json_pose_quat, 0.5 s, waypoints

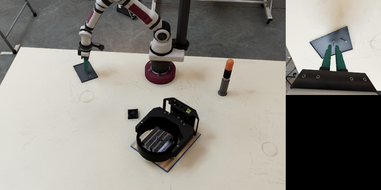R 24 -409 37, 0 -12 -99, 100 6 0, 12. Camera 1338 30 1267, -68 -6 -73, -9 100 0
{"arm": {"position": [0.024, -0.409, 0.037], "rotation": [0.044, 0.684, 0.727, -0.043], "gripper": 0.012}}

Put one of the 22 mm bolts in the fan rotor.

{"arm": {"position": [0.023, -0.390, 0.021], "rotation": [0.044, 0.687, 0.724, -0.044]}}
